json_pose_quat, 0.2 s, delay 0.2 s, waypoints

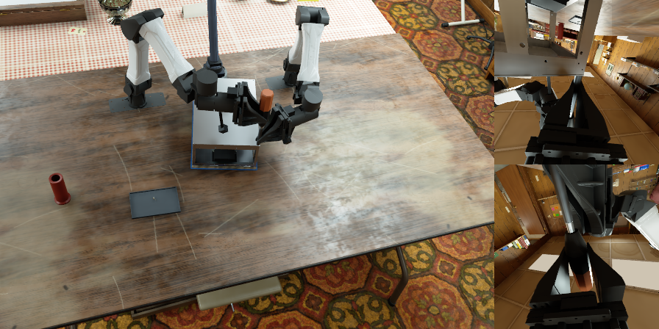R 443 28 1005, 31 95 -1, -95 31 -2, 36. L 444 31 901, 18 -98 -10, 98 18 1, 9. Camera 1401 -410 2071, -58 25 -78, 29 95 9
{"right": {"position": [0.443, 0.028, 1.005], "rotation": [0.573, -0.421, 0.572, 0.409], "gripper": 0.036}, "left": {"position": [0.444, 0.031, 0.901], "rotation": [0.517, 0.476, 0.569, -0.427], "gripper": 0.009}}

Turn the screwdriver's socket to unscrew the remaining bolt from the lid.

{"right": {"position": [0.444, 0.028, 1.005], "rotation": [0.572, -0.422, 0.575, 0.406], "gripper": 0.026}, "left": {"position": [0.443, 0.030, 0.901], "rotation": [0.568, 0.398, 0.626, -0.357], "gripper": 0.001}}
